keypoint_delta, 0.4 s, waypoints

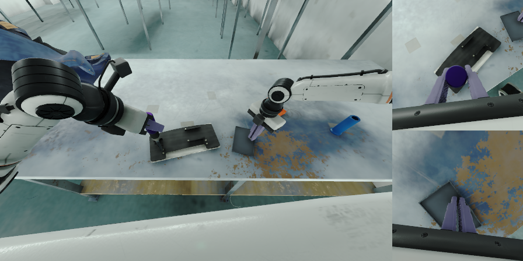R 265 514 339, 0 100 0, 50 0 -87, 6. L -136 334 263, 22 86 45, 90 0 -44, 37. Base. Head -6 54. Camera 533, 0 81 59, 100 0 0

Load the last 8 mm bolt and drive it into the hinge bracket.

R492493500503500494498500504 L500499500468501516533501484 B500500500
